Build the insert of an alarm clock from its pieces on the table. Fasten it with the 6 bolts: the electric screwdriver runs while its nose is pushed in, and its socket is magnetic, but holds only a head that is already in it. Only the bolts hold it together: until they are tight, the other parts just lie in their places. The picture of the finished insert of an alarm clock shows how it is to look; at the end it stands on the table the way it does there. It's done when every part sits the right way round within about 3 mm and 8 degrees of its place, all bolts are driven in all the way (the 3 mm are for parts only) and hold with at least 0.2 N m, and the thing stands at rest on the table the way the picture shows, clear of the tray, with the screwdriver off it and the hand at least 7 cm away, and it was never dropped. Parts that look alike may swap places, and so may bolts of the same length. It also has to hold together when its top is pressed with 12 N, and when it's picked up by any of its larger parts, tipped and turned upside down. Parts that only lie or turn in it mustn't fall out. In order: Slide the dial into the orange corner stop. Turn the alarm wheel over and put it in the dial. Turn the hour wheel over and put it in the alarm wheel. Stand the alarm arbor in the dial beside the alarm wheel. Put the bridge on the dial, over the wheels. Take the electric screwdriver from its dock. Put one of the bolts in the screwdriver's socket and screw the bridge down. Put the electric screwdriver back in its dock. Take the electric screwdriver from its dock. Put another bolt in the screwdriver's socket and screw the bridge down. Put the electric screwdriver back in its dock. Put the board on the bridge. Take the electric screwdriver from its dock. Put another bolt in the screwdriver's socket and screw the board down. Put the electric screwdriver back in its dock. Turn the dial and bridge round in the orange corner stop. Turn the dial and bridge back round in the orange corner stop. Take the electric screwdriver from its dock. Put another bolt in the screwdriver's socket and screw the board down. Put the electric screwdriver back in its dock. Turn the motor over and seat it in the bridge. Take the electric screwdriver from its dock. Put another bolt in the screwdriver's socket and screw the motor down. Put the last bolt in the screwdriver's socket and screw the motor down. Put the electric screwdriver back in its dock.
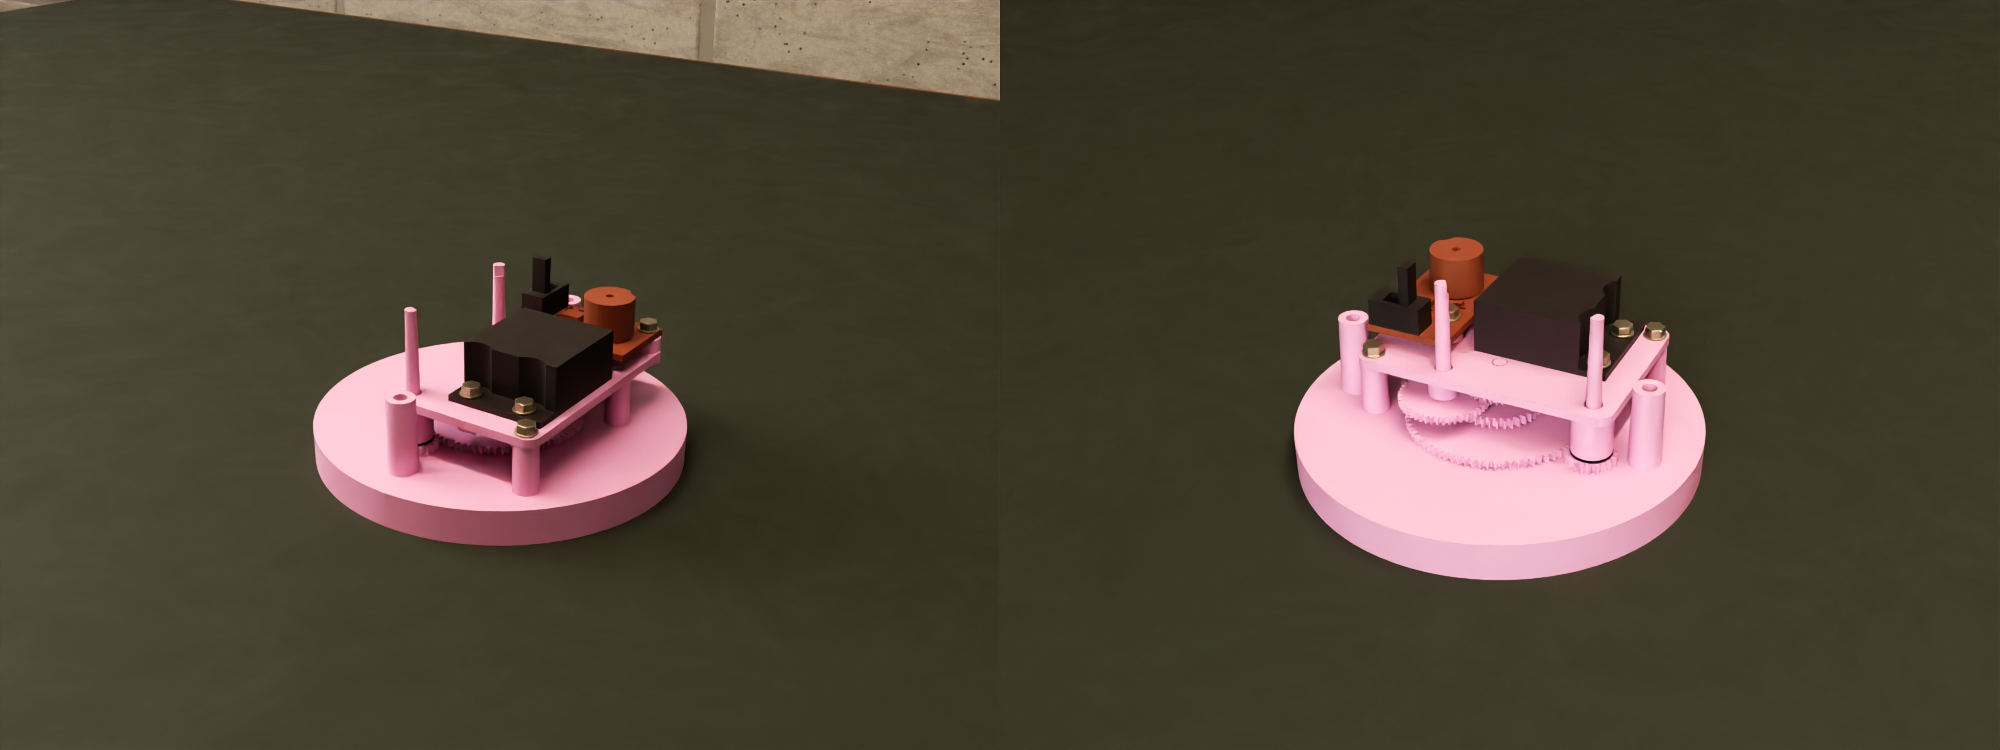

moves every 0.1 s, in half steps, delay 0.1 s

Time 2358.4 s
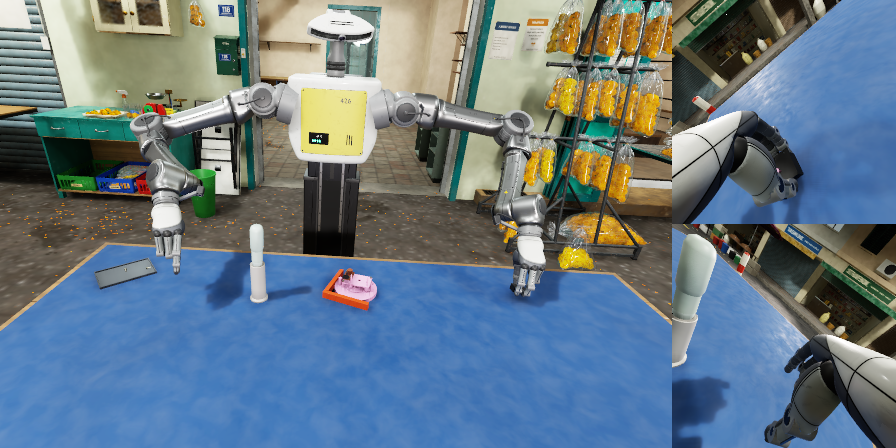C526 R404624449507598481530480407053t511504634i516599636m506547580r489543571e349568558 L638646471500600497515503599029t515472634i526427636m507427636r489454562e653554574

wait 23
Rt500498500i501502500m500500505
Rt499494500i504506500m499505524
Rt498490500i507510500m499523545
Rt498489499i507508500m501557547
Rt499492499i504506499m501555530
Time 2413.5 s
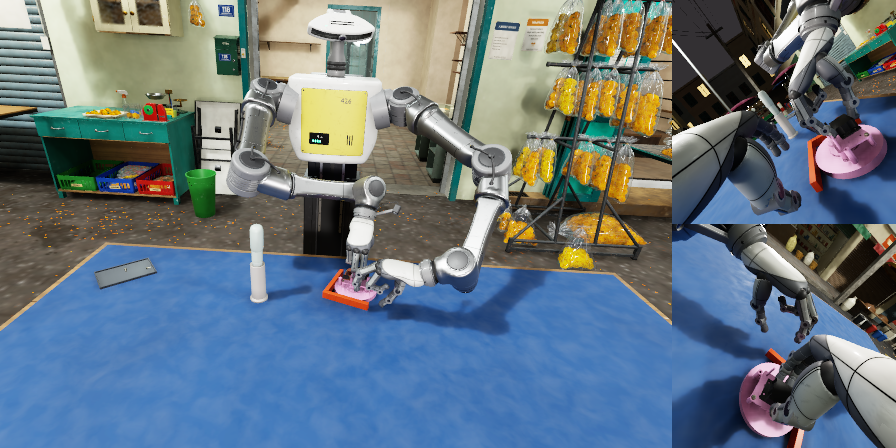C526 R523640474501600503471503404029t515527634i526572636m506572635r489546562e443576489 L527638445453587510586549482060t512487634i526411636m507412636r489457571e608567498

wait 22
Ri499496499
hold
hold
Rt501508498
Rt501508498
Rt501508498
Rt501508498
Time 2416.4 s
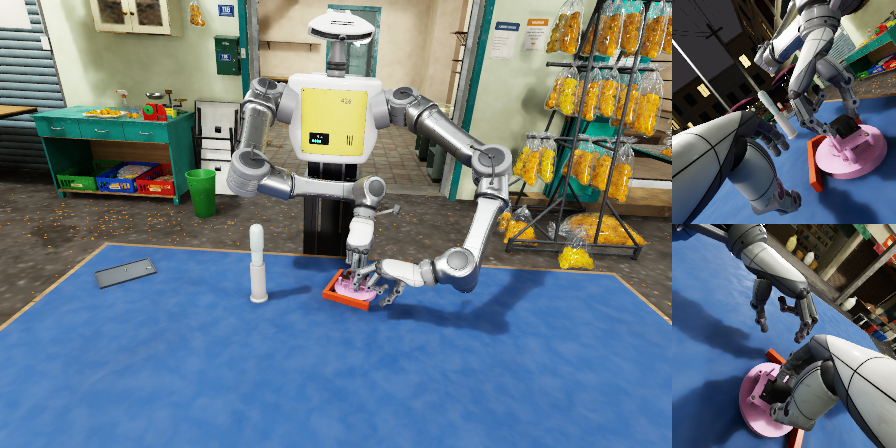C526 R523640474501600503471503404029t515527634i525572636m506572635r489546562e443576489 L527638445453587510586549482060t512487634i526411636m507412636r489457571e608567498

Rt501508498
Rt501508498
Rt501508499m501497500
Rt501508499
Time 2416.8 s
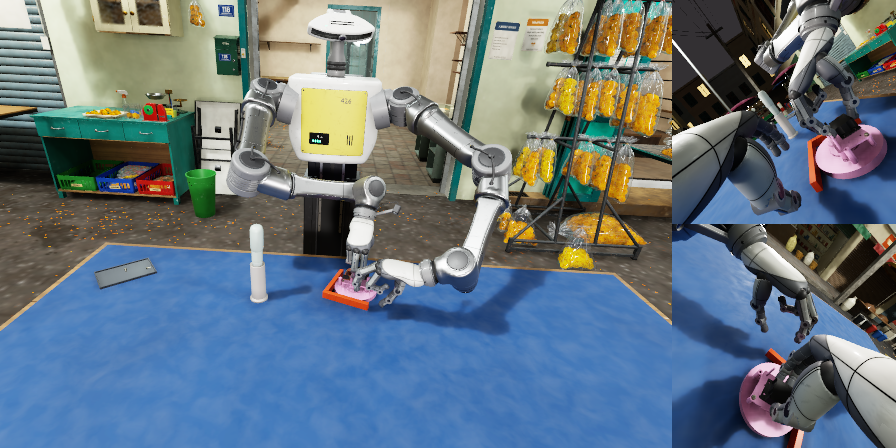C526 R523640474501600503471503404029t515527634i525572636m506572635r489546562e443576489 L527638445453587510586549482060t512487634i526411636m507412636r489457571e608567498

Rt501508499
Rt501508498
Rt501508498
Rt501508498m499496498
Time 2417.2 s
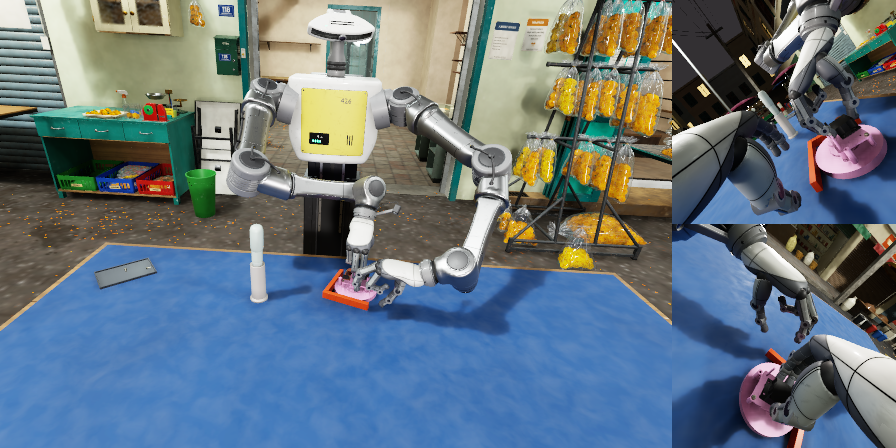C526 R523640474501600503471503404029t515527634i525572636m507573636r489546562e443576489 L527638445453587510586549482060t512487634i526411636m507412636r489457571e608567498

Rt501507498
Rt501507499
Rt501508499m500497499
Rt501508499
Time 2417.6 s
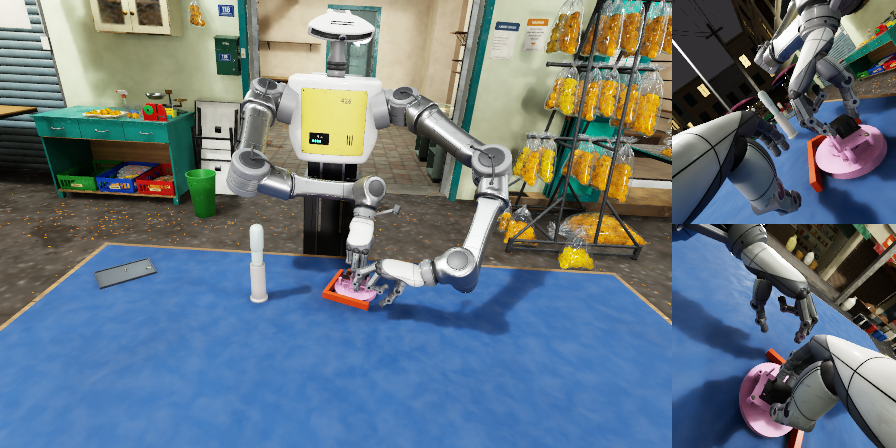C526 R523640474501600503471503404029t515527634i525572636m507572635r489546562e443576489 L527638445453587510586549482060t512487634i526411636m507412636r489457571e608567498

Rt501508498
Rt501508498
Rt501508498
Rt501508499
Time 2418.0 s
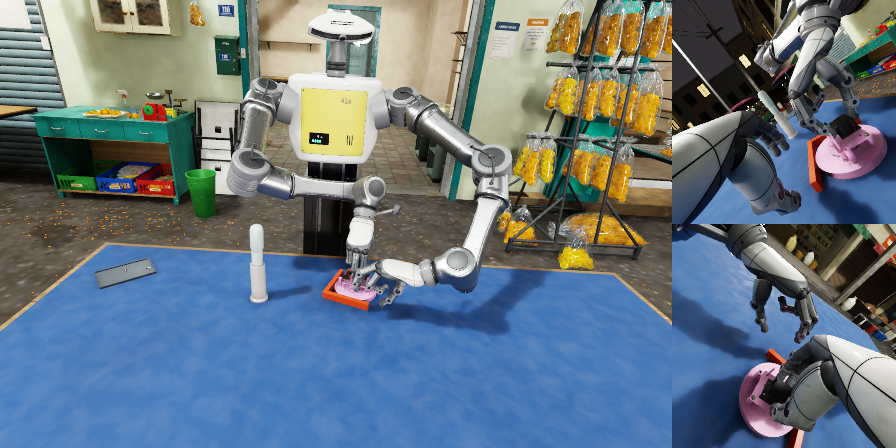C526 R523640474501600503471503404029t515527634i525572636m507573636r489546562e443576489 L527638445453587510586549482060t512487634i526411636m507412636r489457571e608567498

Rt501508499
Rt501508499
Rt501508498
Rt501508498
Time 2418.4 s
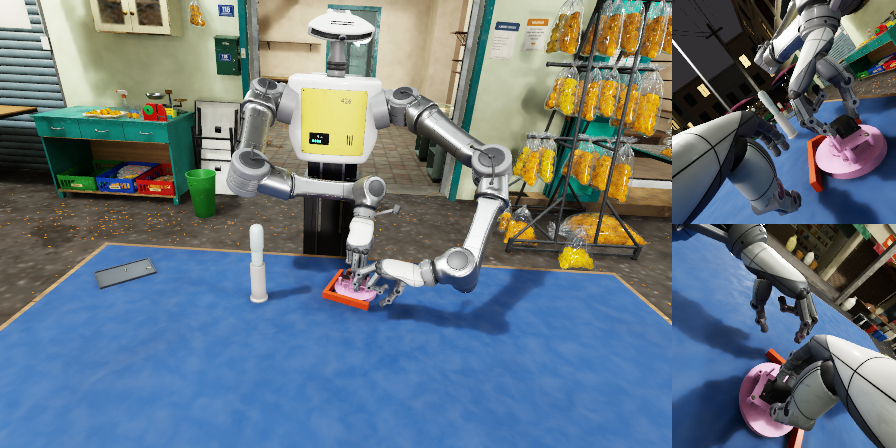C526 R523640474501600503471503404029t515527634i525572636m507573636r489546562e443576489 L527638445453587510586549482060t512487634i526411636m507412636r489457571e608567498

Rt501508498
Rt500508498
Rt500508498
Rt500508499
Rt500508499
Rt500508499
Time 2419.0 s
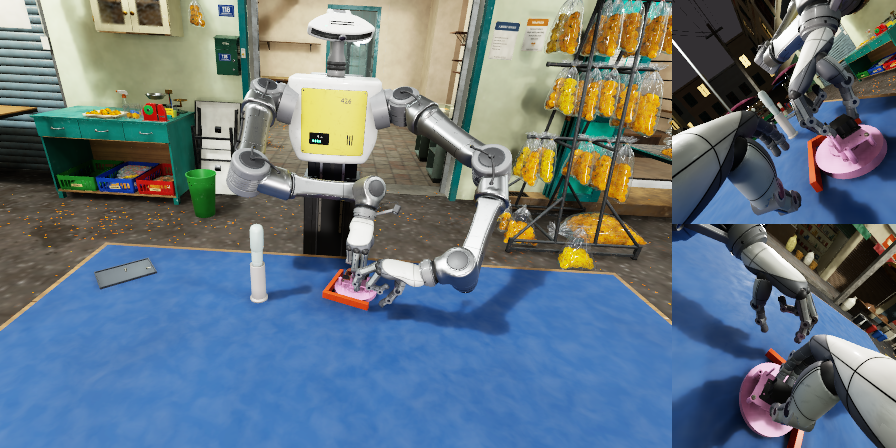C526 R523640474501600503471503404029t515527634i525572636m507573636r489546562e443576489 L527638445453587510586549482060t512487634i526411636m507412636r489457571e608567498

Rt500508498
Rt500508498
Rt500508498
Rt500508498
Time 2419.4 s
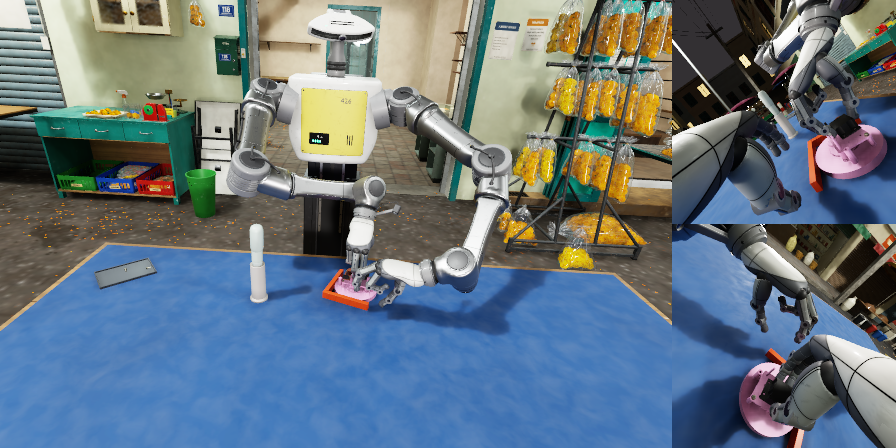C526 R523640474501600503471503404029t515527634i525572636m507573636r489546562e443576489 L527638445453587510586549482060t512487634i526411636m507412636r489457571e608567498

Rt500508498
Rt500508498
Rt500508499
Rt500508499
Rt500508499
Rt500508498
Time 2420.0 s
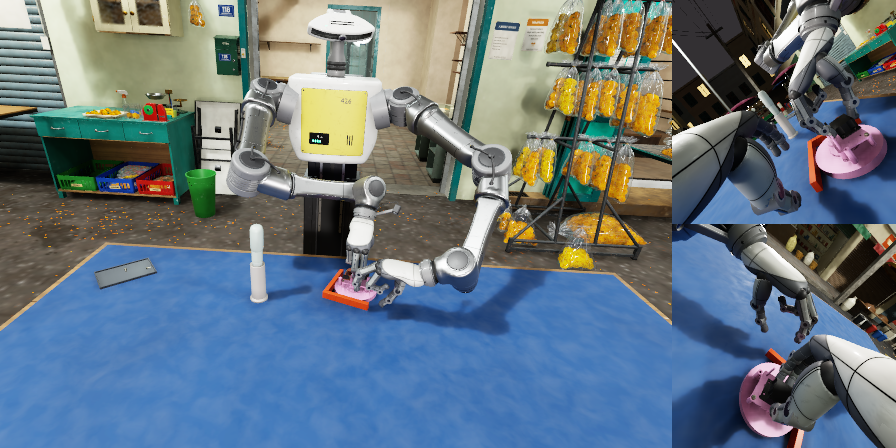C526 R523640474501600503471503404029t515527634i525572636m507573636r489546562e443576489 L527638445453587510586549482060t512487634i526411636m507412636r489457571e608567498

Rt500508498
Rt500508498
Rt500508498
Rt500508498
Rt500508498
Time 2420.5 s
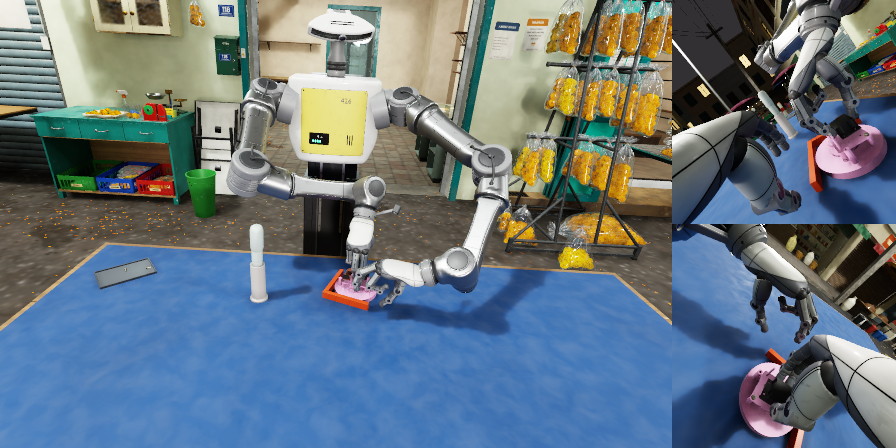C526 R523640474501600503471503404029t515527634i525572636m507573636r489546562e443576489 L527638445453587510586549482060t512487634i526411636m507412636r489457571e608567498

Rt500508499
Rt500508499
Rt500508499
Rt500508498
Rt500508498
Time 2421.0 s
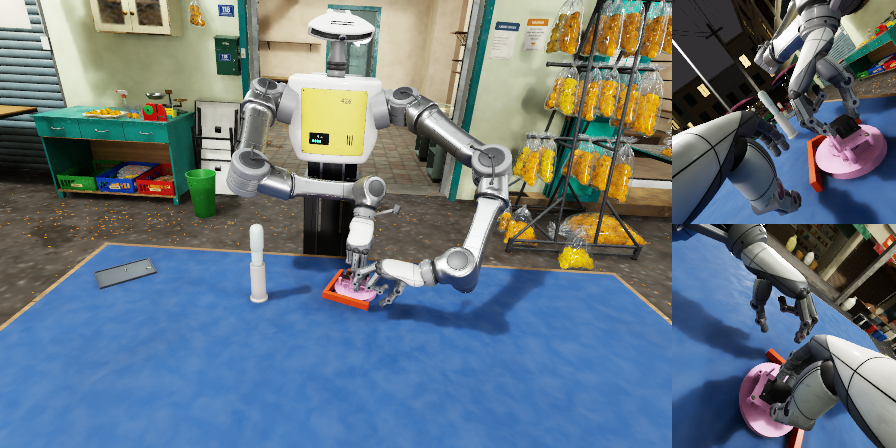C526 R523640474501600503471503404029t515527634i525572636m507573636r489546562e443576489 L527638445453587510586549482060t512487634i526411636m507412636r489457571e608567498

Rt500508498
Rt500508498
Rt500508498
Rt500508498
Rt500508499
Rt500508499
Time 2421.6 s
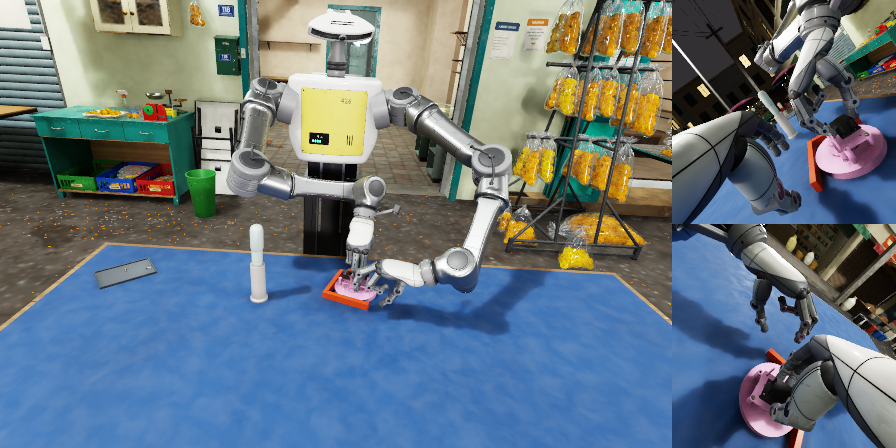C526 R523640474501600503471503404029t515527634i525572636m507573636r489546562e443576489 L527638445453587510586549482060t512487634i526411636m507412636r489457571e608567498

Rt500508499
Rt500508498
Rt500508498
Rt500508498
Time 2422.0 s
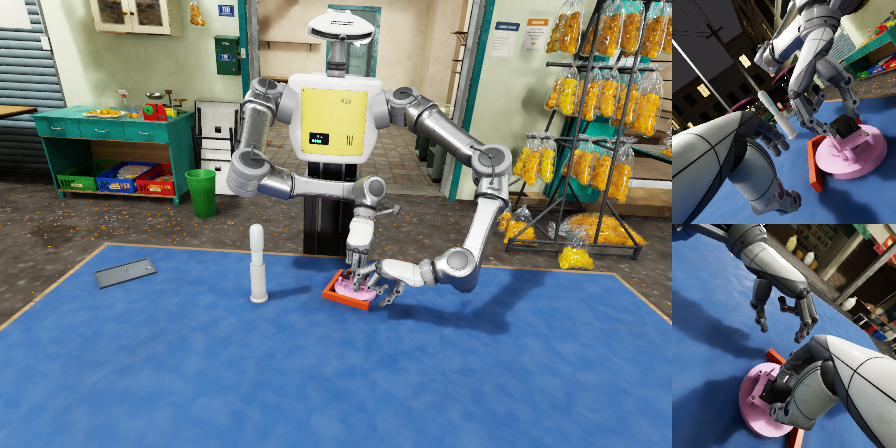C526 R523640474501600503471503404029t515527634i525572636m507573636r489546562e443576489 L527638445453587510586549482060t512487634i526411636m507412636r489457571e608567498

Rt500508498
Rt500508499
Rt500508499
Rt500508499
Rt500508498i500497499
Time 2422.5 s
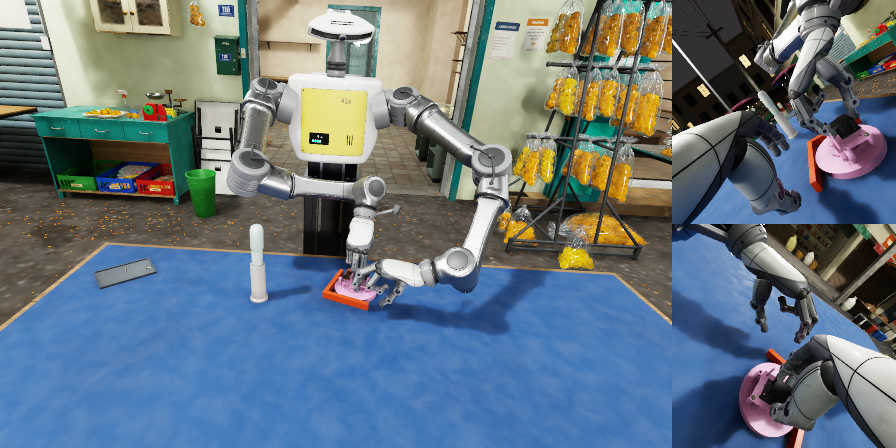C526 R523640474501600503471503404029t515527634i525572636m507573636r489546562e443576489 L527638445453587510586549482060t512487634i526411636m507412636r489457571e608567498

Rt500508498
Rt500508498
Rt500507499m500496499
Rt500507499
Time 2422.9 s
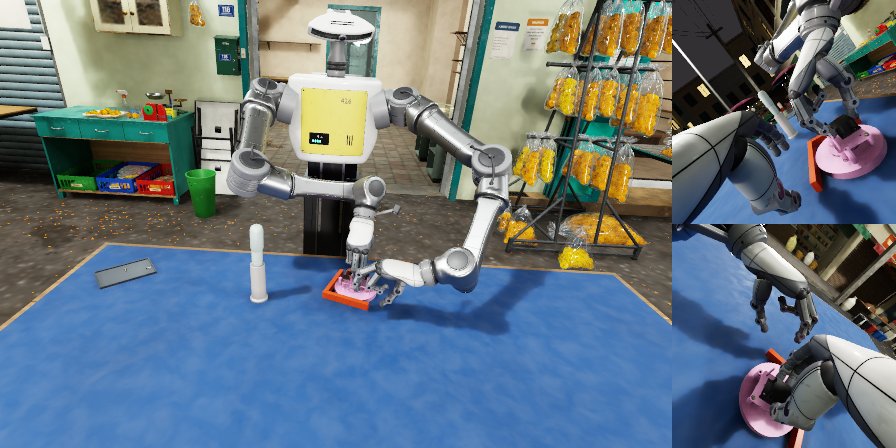C526 R523640474501600503471503404029t515527634i526573635m507573636r489546562e443576489 L527638445453587510586549482060t512487634i526411636m507412636r489457571e608567498

Rt500507499
Rt500508498
Rt500508498
Rt500508498
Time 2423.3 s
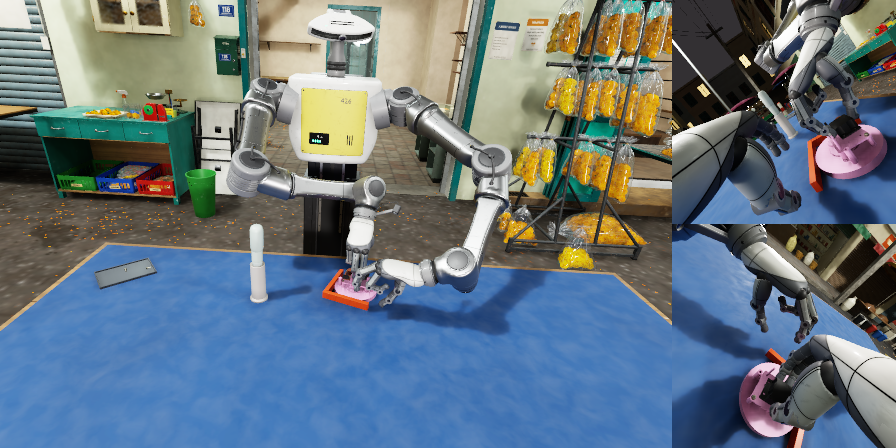C526 R523640474501600503471503404029t515527634i526572635m507573636r489546562e443576489 L527638445453587510586549482060t512487634i526411636m507412636r489457571e608567498

Rt500507498
Rt500507498
Rt500508499
Rt500508499
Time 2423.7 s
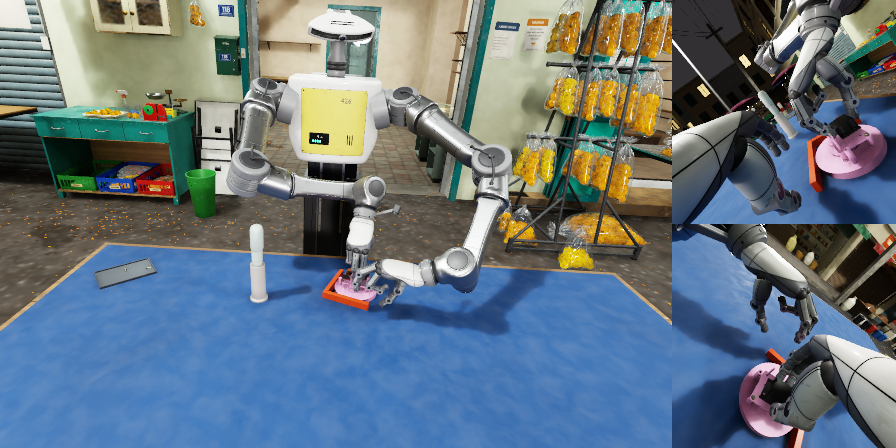C526 R523640474501600503471503404029t515527634i526572635m507573636r489546562e443576489 L527638445453587510586549482060t512487634i526411636m507412636r489457571e608567498

Rt500508499
Rt500508498
Rt500508498
Rt500508498
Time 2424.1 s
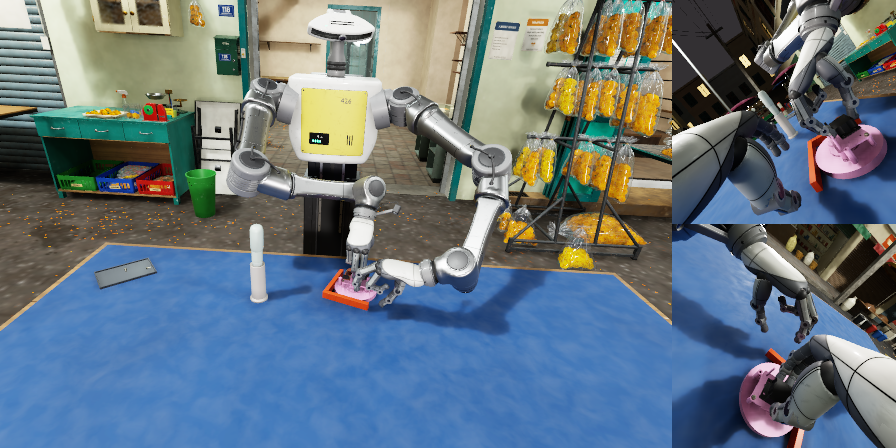C526 R523640474501600503471503404029t515527634i526573635m507573636r489546562e443576489 L527638445453587510586549482060t512487634i526411636m507412636r489457571e608567498

Rt500507498
Rt500507498
Rt500507499
hold
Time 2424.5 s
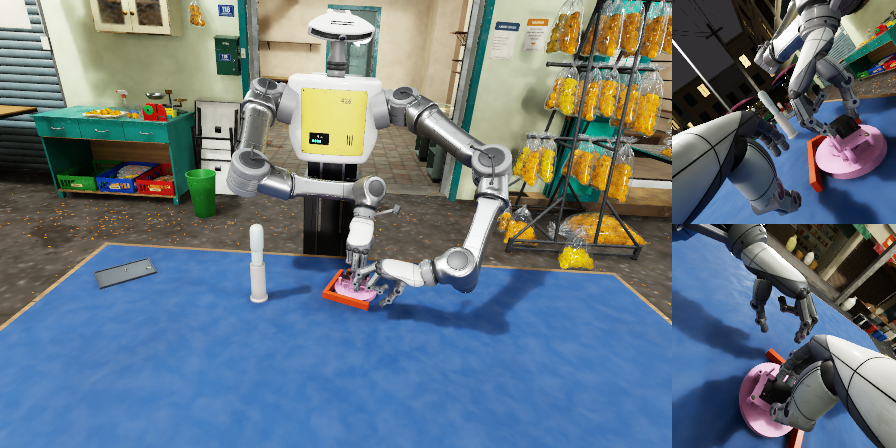C526 R523640474501600503471503404029t515527634i526573635m507573636r489546562e443576489 L527638445453587510586549482060t512487634i526411636m507412636r489457571e608567498

Rt501508499
Rt501508498
Rt501508498
Rt501508498
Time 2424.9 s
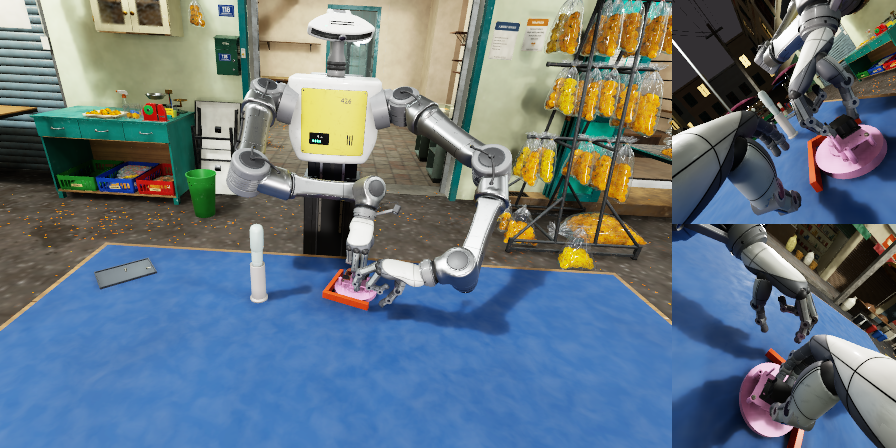C526 R523640474501600503471503404029t515527634i526573635m507573636r489546562e443576489 L527638445453587510586549482060t512487634i526411636m507412636r489457571e608567498

Rt501507498
Rt501507499
hold
hold
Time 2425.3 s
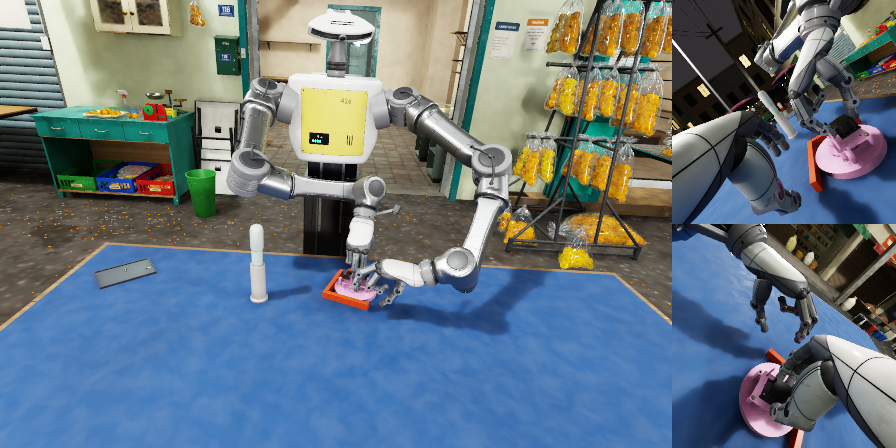C526 R523640474501600503471503404029t515527634i526572635m507573636r489546562e443576489 L527638445453587510586549482060t512487634i526411636m507412636r489457571e608567498

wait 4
Rt501508498
Rt501508498
hold
Rm500495498
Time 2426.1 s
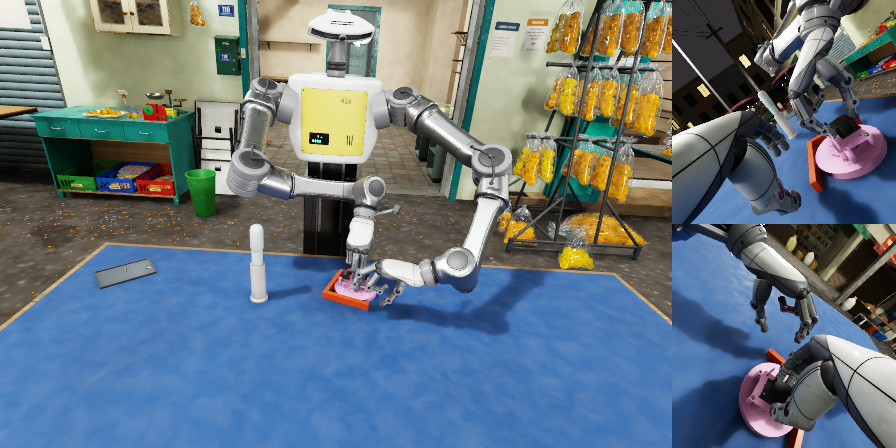C526 R523640474501600503471503404029t515528634i526573635m507573636r489546562e443576489 L527638445453587510586549482060t512487634i526411636m507412636r489457571e608567498

hold
hold
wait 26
Rm499495498
hold
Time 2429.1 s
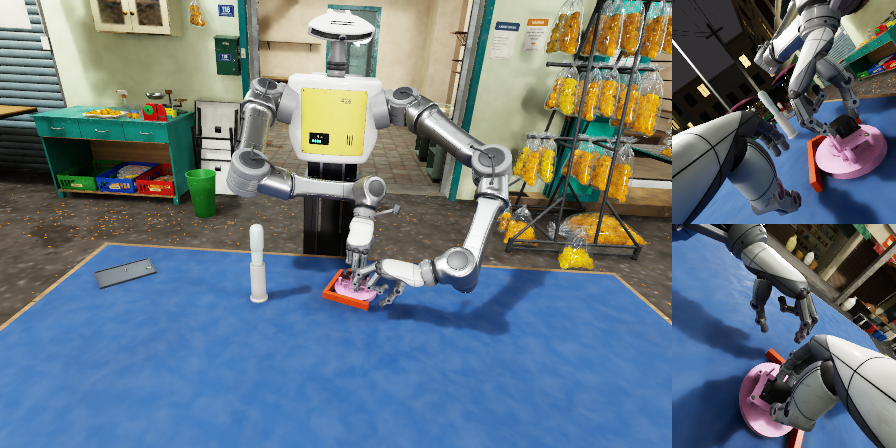C526 R523640474501600503471503404029t515527634i526572635m507572635r489546562e443576489 L527638445453587510586549482060t512487634i526411636m507412636r489457571e608567498

hold
Rt502508499
Rt502508499
Rt502508499
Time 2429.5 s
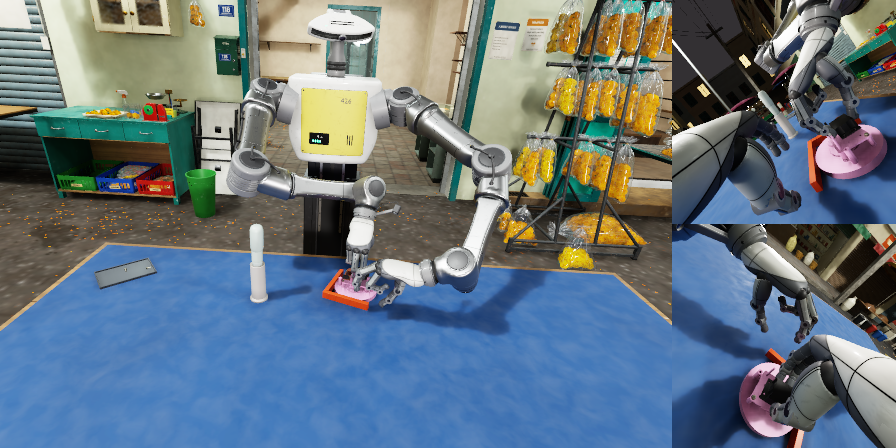C526 R523640474501600503471503404029t515527634i526572635m507572635r489546562e443576489 L527638445453587510586549482060t512487634i526411636m507412636r489457571e608567498

hold
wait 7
Rm500496499
hold
hold
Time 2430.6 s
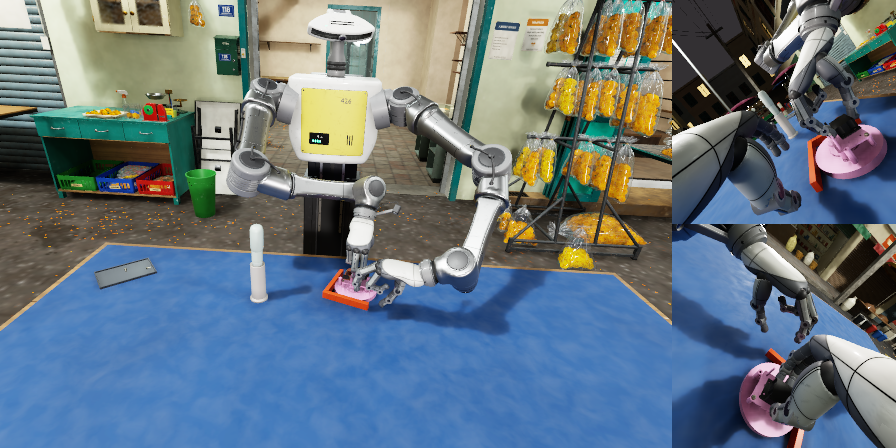C526 R523640474501600503471503404029t515527634i526572635m507572635r489546562e443576489 L527638445453587510586549482060t512487634i526411636m507412636r489457571e608567498

hold
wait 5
Rm500495498
hold
hold
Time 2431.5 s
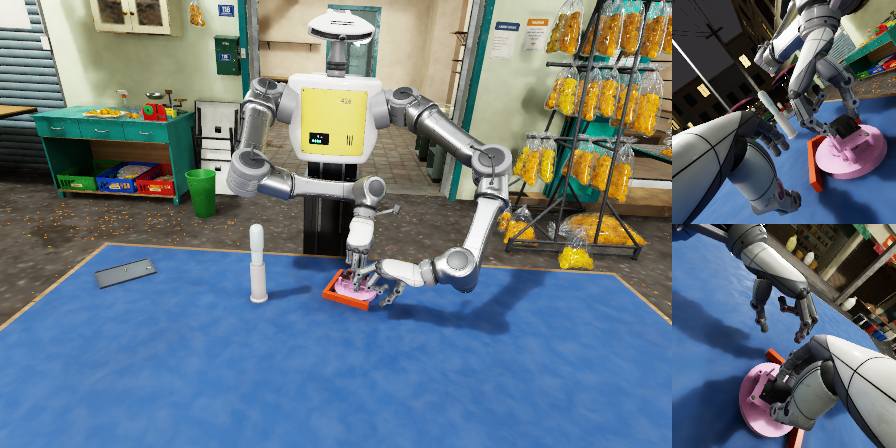C526 R523640474501600503471503404029t515527634i526572635m507572635r489546562e443576489 L527638445453587510586549482060t512487634i526411636m507412636r489457571e608567498

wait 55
Rm499496499
hold
hold
hold
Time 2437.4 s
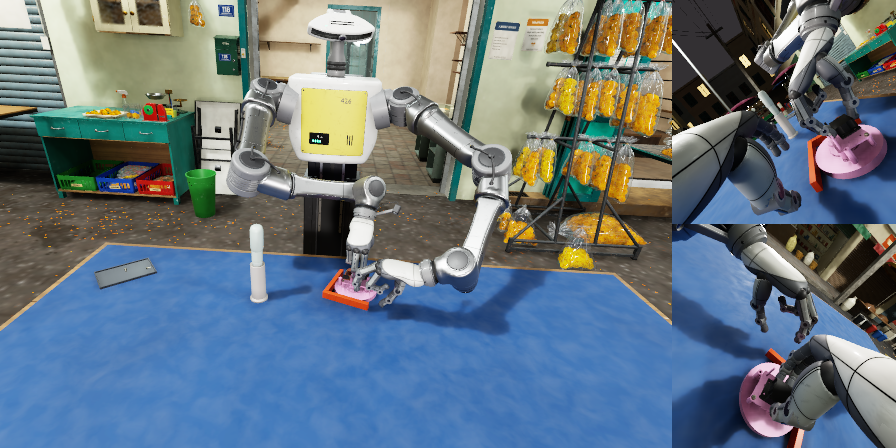C526 R523640474501600503471503404029t515527634i526572635m506572635r489546562e443576489 L527638445453587510586549482060t512487634i526411636m507412636r489457571e608567498

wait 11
Rm500496498
hold
hold
hold
hold
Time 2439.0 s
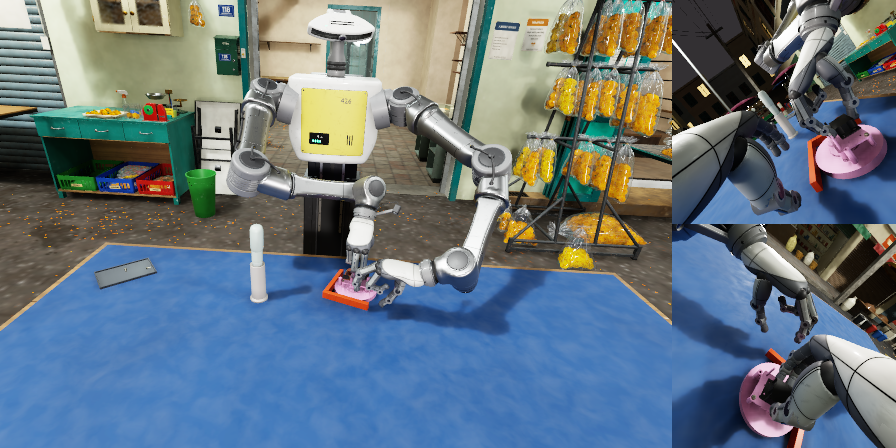C526 R523640474501600503471503404029t515527634i526572635m506572635r489546562e443576489 L527638445453587510586549482060t512487634i526411636m507412636r489457571e608567498

hold
Rm500496499
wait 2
Ri499496500
hold
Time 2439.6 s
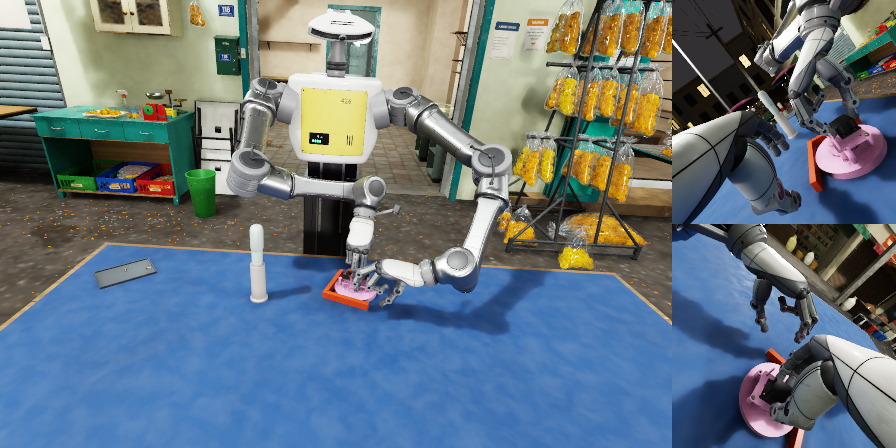C526 R523640474501600503471503404029t515527634i526572635m507573635r489546562e443576489 L527638445453587510586549482060t512487634i526411636m507412636r489457571e608567498

hold
hold
Ri500496499
Rt501508498
Rt501508498
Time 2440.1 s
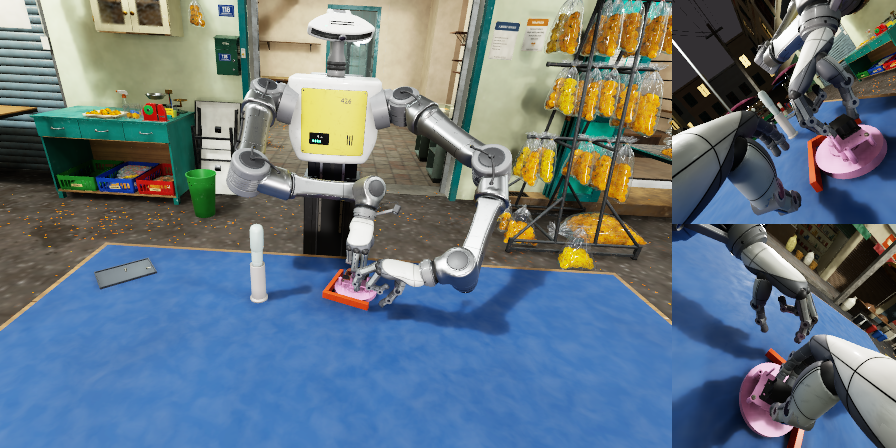C526 R523640474501600503471503404029t515527634i525572636m507573635r489546562e443576489 L527638445453587510586549482060t512487634i526411636m507412636r489457571e608567498

Rt501508498
hold
Rt501508499
Rt501508499
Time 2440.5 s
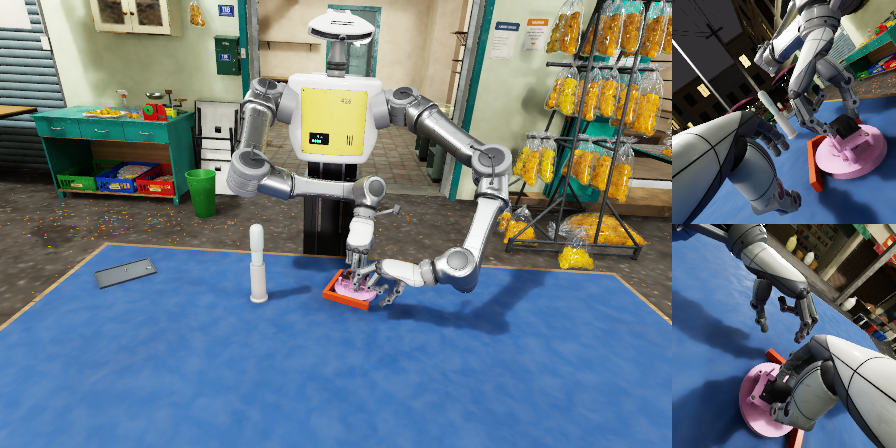C526 R523640474501600503471503404029t515527634i526572636m507573635r489546562e443576489 L527638445453587510586549482060t512487634i526411636m507412636r489457571e608567498

Rt501508499
Rt501508498
Rt501508498
Rt501508498
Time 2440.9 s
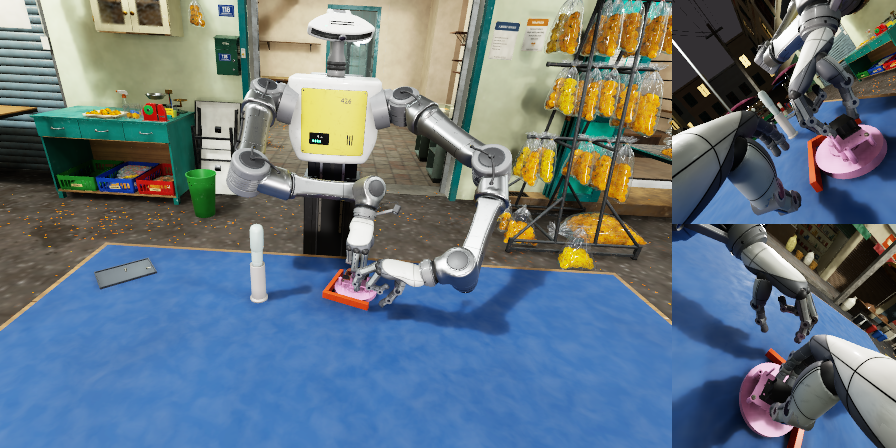C526 R523640474501600503471503404029t515527634i526572636m507573635r489546562e443576489 L527638445453587510586549482060t512487634i526411636m507412636r489457571e608567498

Rt501508498
Rt501508498
Rt501508499
Rt501508499
Rt501508499
Rt501508498
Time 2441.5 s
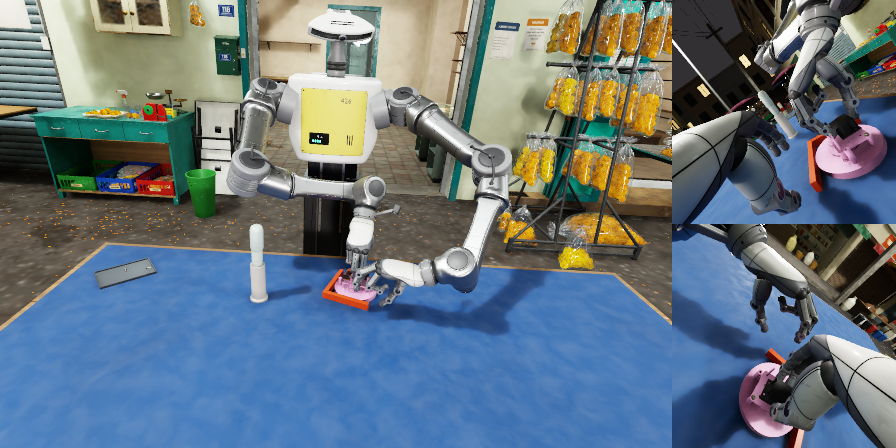C526 R523640474501600503471503404029t515527634i526572636m507573635r489546562e443576489 L527638445453587510586549482060t512487634i526411636m507412636r489457571e608567498

Rt501508498
Rt501508498
Rt501508498
Rt501508498
Rt500508499
Rt500508499i499496499
